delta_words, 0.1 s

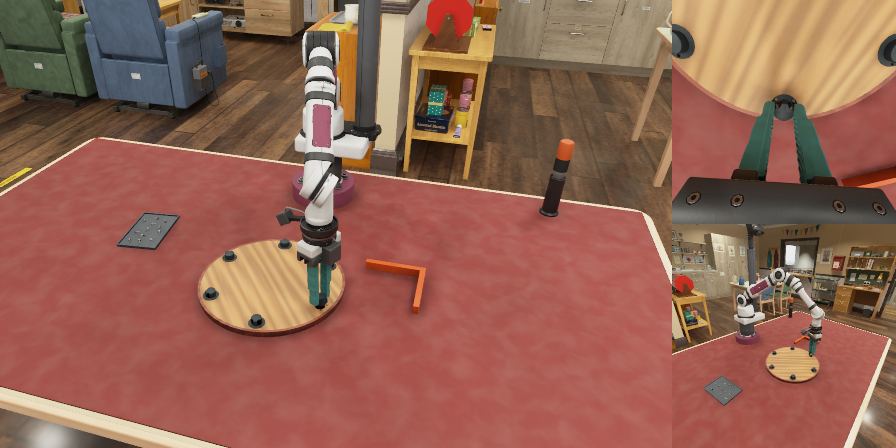R -25 682 802, 0 100 0, 65 0 76, 21. Camera 724, 1 54 84, 100 -1 0

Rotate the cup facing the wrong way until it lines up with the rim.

R right 1 up 9 cw 4 close 6
